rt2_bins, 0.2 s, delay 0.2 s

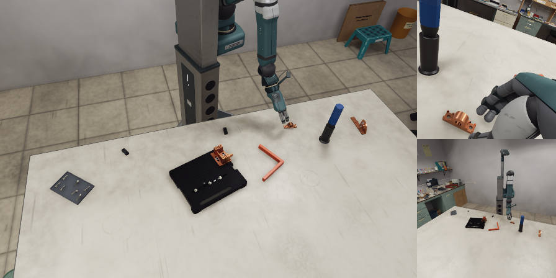R 54 -523 57, 33 -19 -93, -51 -86 -1, 26, tips 15 26 125, 24 67 126, 7 67 126. Base. Camera -775 -1146 1047, 35 54 -76, 84 -54 0

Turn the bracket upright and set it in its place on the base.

0 131 124 128 128 128 129 187 128 128 128 128 128 128 128 128 128 128 128 128
